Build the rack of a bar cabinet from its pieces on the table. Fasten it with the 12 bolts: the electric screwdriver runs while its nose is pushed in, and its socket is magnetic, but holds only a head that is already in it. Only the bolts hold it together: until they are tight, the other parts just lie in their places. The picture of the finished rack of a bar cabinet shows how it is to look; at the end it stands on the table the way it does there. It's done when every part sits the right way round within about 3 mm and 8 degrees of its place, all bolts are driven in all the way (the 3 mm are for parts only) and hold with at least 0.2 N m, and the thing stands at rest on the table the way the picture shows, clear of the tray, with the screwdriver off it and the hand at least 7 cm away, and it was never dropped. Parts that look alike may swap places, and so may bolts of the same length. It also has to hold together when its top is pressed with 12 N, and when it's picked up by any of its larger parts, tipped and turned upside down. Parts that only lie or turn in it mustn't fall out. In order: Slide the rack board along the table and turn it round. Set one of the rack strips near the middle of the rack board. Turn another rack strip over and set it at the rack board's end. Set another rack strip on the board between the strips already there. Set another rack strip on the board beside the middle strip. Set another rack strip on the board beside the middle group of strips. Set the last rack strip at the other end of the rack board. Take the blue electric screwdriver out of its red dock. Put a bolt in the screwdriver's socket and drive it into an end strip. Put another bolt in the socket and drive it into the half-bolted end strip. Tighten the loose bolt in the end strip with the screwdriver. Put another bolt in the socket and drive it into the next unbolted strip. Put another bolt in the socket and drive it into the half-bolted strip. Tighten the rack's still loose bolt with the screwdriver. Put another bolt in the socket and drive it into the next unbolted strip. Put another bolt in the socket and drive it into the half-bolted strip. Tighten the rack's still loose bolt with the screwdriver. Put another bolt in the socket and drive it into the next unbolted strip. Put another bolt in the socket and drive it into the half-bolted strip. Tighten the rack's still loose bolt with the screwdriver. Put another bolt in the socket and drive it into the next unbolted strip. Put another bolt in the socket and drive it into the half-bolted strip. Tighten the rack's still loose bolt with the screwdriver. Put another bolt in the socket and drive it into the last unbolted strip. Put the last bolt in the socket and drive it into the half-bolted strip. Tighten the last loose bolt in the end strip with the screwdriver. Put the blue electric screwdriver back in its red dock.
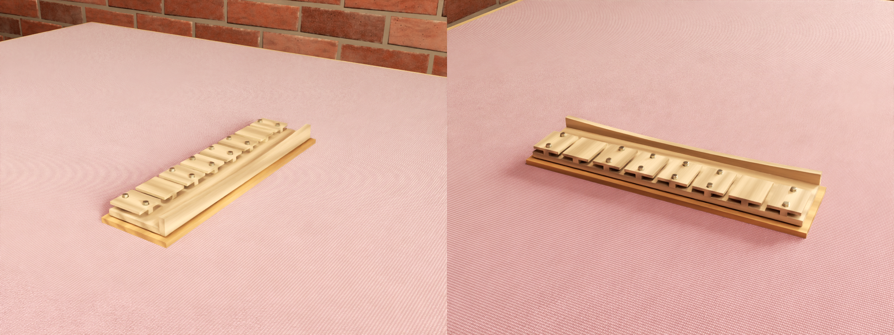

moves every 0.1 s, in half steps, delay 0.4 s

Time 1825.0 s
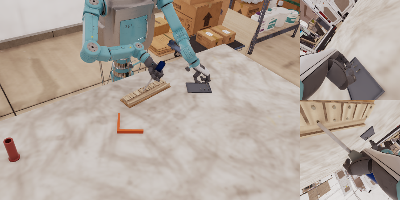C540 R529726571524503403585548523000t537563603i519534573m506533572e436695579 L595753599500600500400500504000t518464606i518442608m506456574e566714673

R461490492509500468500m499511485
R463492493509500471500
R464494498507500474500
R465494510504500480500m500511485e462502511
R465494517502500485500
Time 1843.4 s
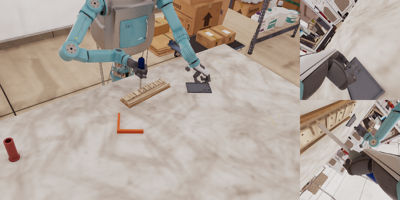C540 R508724572526503404597499526000t537563603i519534573m505533572e408700586 L595753599500600500400500504000t518464606i518442608m506456574e566715673

hold
hold
hold
hold
hold
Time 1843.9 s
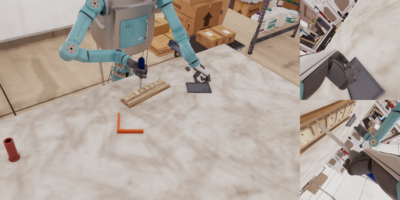C540 R508724572526503404597499526000t537563603i519534573m505533572e408700586 L595753599500600500400500504000t518464606i518442608m506456574e566715673

hold
hold
Rm500511484
hold
hold
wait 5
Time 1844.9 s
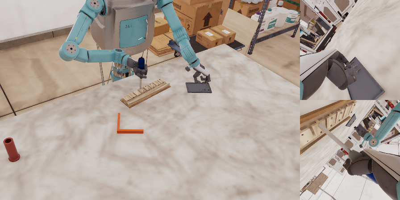C540 R508724572526503404597499526000t537563603i519534573m506533572e408700586 L595753599500600500400500504000t518464606i518442608m506456574e566715673

hold
hold
Rm501511485
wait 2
R500504500
R502500501499500502500
R505500503497500505500i503512482
R510500506497500510500
R517500507497500514500e525496491
R523500508495500518500
R527502508494500524500m500511485
R529504509494500527500
R534506509493500528500
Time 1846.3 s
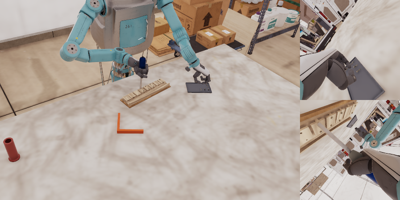C540 R509724573526503403596505526000t537563603i520534573m506533572e409700585 L595753599500600500400500504000t518464606i518442608m506456574e566715673

R534506509493500528500
R534508509493500528500
R531510510494500527500
R527508508495500522500
R521504507497500519500
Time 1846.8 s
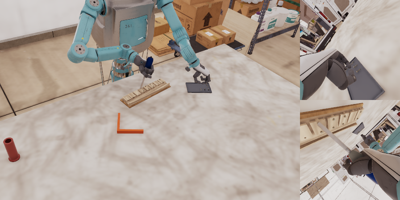C540 R517725575526502403593528525000t537563603i520534573m506533572e420699582 L595753599500600500400500504000t518464606i518442608m506456574e566714673

R511498504498500512500
R503494502
R492488498504500493500e491492495
R485484494506500485500i502512482
R476482494507500479500
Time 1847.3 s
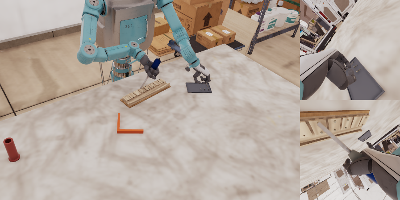C540 R524727577525502403584548523000t537563603i520534573m506533572e432699581 L595753599500600500400500504000t518464606i518442608m506456574e566714673

R469482494508500473500
R464484491509500471500
R460486489510500469500m499511485
R462490490509500468500
R465492490509500468500
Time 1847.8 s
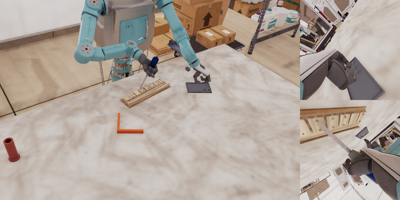C540 R520723576525502403589538524000t537563603i520534573m506533572e429698581 L595753599500600500400500504000t518464606i518442608m506456574e567715673

R471494491507500474500m500511485e460496510
R476498494506500481500
R484498496503500486500
R490498497503500490500
R495500497
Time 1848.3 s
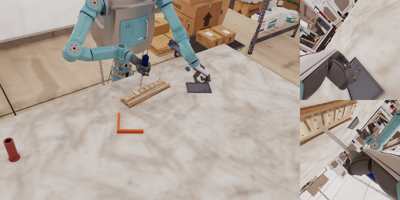C540 R511721573526503403596509526000t537563603i519534573m505533572e413699584 L595753599500600500400500504000t518464606i518442608m506456574e567715673

hold
hold
hold
hold
hold
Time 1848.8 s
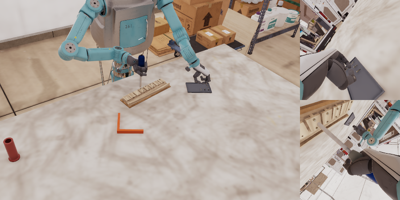C540 R507721572526502404596500526000t537563603i519534573m505533572e407698585 L595753599500600500400500504000t518464606i518442608m506456574e567715673

hold
hold
Rm501511485
hold
hold
hold
Rm500511485
hold
hold
hold
hold
hold
hold
R500498500
hold
hold
Ri502512483
hold
hold
hold
Rm499511485
hold
hold
hold
hold
Rm500511485
hold
hold
hold
Rm501511485
hold
hold
hold
hold
hold
hold
hold
hold
hold
Rm500511485
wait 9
Rm499511486
hold
hold
hold
hold
Rm500511485
hold
hold
hold
Rm501511485
hold
Ri503512482
hold
hold
Rm500511485
hold
hold
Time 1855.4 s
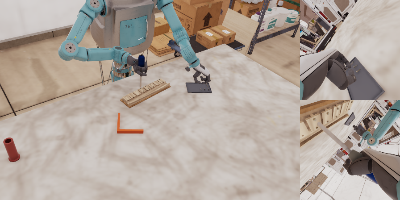C540 R508720572526502404596500526000t537563603i520534573m506533572e407698585 L595753599500600500400500504000t518464606i518442608m506456574e567715673

L500502500
L501508498
L503518495
L504526493
L505530491
L505532491500502500500
Ri502512482 L502528492
Rm499511485 L502520497
L501512498
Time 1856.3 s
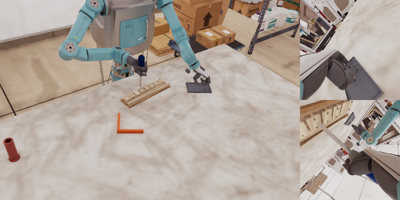C540 R508720572526502404596500526000t537563603i520534573m506533572e407698585 L596757598500600500400500504000t518464606i518442608m506456574e566715672

L500508500
L498506499
Rm500511485 L496504500
L493502501
L490502501
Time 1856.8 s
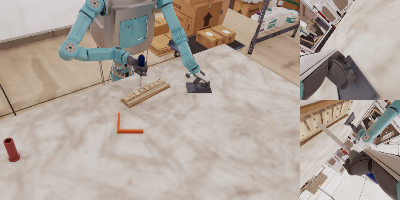C540 R508720572526502404596500526000t537563603i519534573m505533572e407698585 L596763597500600501400500505000t518464606i518442608m506456574e564715671

L488502500
L488504500
L492504502
L495504502
hold
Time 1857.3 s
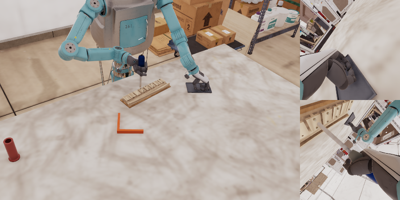C540 R508720572526502404596500526000t537563603i519534573m505533572e407698585 L595764597500600500400500505000t518464606i518442608m506456574e563715671

Rm501511485
hold
hold
hold
hold
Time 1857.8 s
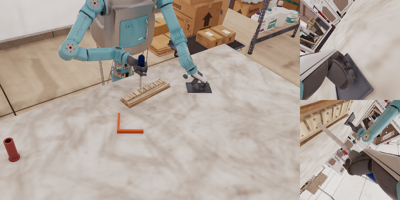C540 R507720572526502404596500526000t537563603i519534573m506533572e407698585 L593764597500600500400500505000t518464606i518442608m506456574e563716671

hold
Lt500495500i501505500
Rm500511484
hold
Ri502512483 Lt500497500i500504500
Lt500497500
Lt500500499i500501499m500500499
L499504502500500500500t500499498i500502498m500500497
hold
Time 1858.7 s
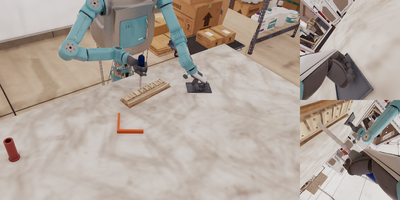C540 R507720572526502404596500526000t537563603i519534573m506533572e407698585 L593764597500600500400500505000t518460606i519446607m506456574e563716671

Lt500498499i500503499m500500497
L500502500m500500497
Lm500500497
Rm499511485 Lm500500497
Lt500497499m500500497
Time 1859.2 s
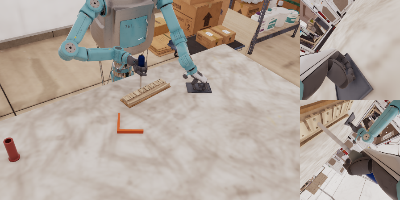C540 R508720572526502404596500526000t537563603i519534573m506533572e407698585 L593764597500600500400500505000t518460605i519447607m507456572e562716672

Lt500498499m500500497
L500500500i500502500
Rm500511485 L500498500t500499500m499500500
L500492500m500500501
L500486500m500500502
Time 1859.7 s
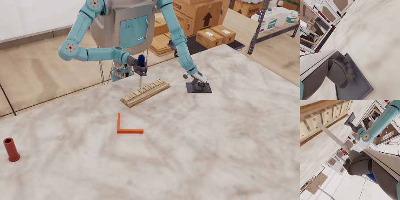C540 R507720572526502404596500526000t537563603i519534573m505533572e407698585 L593764597500600500400500505000t518460606i519447607m507456567e562716672

L500482500i500501499m500500502
L500484500m500500502
L502490501
Rm501511485 Lm500500501
Lm500500501
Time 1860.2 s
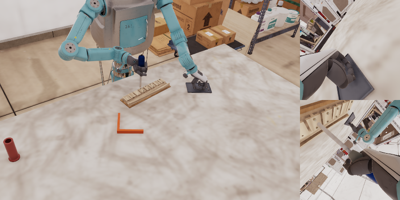C540 R508720572526502404596500526000t537563603i519534573m505533572e407698585 L593762597500600500400500505000t518461606i519448608m507456567e563716672

hold
Lm500500501
hold
Rm500511485
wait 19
Rm499511485
hold
hold
Rm500511485
hold
hold
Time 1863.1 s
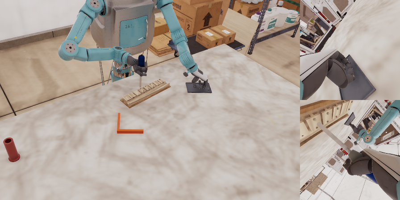C540 R508720572526502404596500526000t537563603i519534573m505533572e407698585 L593761597500600500400500505000t518460606i519447608m507456570e563716672

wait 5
L500498500499502502500
Ri503512482m501511485 L500496504494504503500
L501494510486510508500
L501492519474516513500
L502486526462522515500e534538595
L500484537453524511500
L496484544449522501500
Rm500511485 L491490550455510486500
